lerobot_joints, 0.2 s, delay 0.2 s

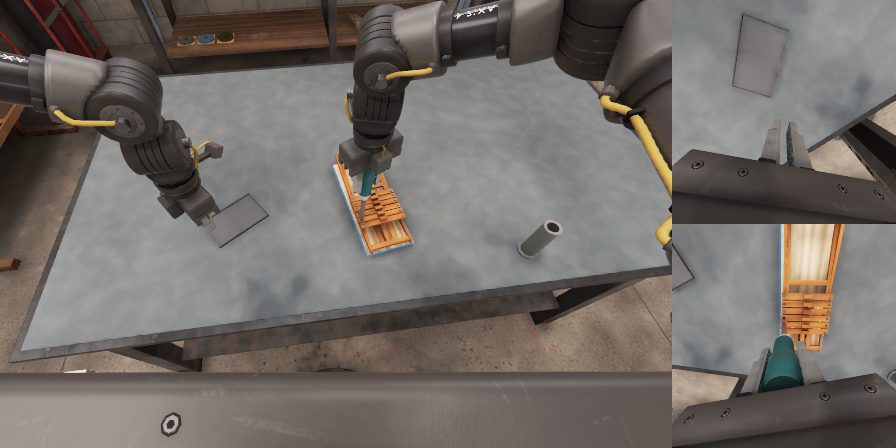R joints 101 5 -116 88 -65 11 -38, 540 -64 184, 2 0 -100, 51 -86 0, 34. L joints 103 35 -125 116 -61 -2 -58, 460 262 153, 0 0 -100, -70 -71 0, 9. Torso joints 773. Base. Head 0 58. Camera 118 0 695, 53 0 -85, 0 -100 0
{"right_j1.pos": 100.7, "right_j2.pos": 5.2, "right_j3.pos": -115.8, "right_j4.pos": 87.8, "right_j5.pos": -65.2, "right_j6.pos": 10.9, "right_j7.pos": -37.7, "right_grip.pos": 31, "left_j1.pos": 102.7, "left_j2.pos": 34.9, "left_j3.pos": -124.8, "left_j4.pos": 115.6, "left_j5.pos": -60.7, "left_j6.pos": -1.8, "left_j7.pos": -57.7, "left_grip.pos": 9, "t1.pos": 773.4, "forward.pos": 0.0, "left.pos": 0.0, "turn_left.pos": 0.0, "pan.pos": -0.1, "tilt.pos": 58.0}

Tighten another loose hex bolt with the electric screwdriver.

{"right_j1.pos": 100.9, "right_j2.pos": 5.2, "right_j3.pos": -115.6, "right_j4.pos": 87.6, "right_j5.pos": -65.5, "right_j6.pos": 11.4, "right_j7.pos": -37.8, "right_grip.pos": 0, "left_j1.pos": 102.7, "left_j2.pos": 34.9, "left_j3.pos": -124.8, "left_j4.pos": 115.5, "left_j5.pos": -60.7, "left_j6.pos": -1.8, "left_j7.pos": -57.8, "left_grip.pos": 9, "t1.pos": 773.2, "forward.pos": 0.0, "left.pos": 0.1, "turn_left.pos": 0.0, "pan.pos": -0.1, "tilt.pos": 58.0}
